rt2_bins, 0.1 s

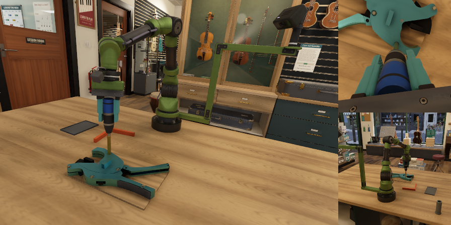R 420 -49 173, 13 7 -99, 50 -86 0, 37. Camera 854 318 388, -89 -32 -31, -37 93 9

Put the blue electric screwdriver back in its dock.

0 128 127 132 128 128 128 252
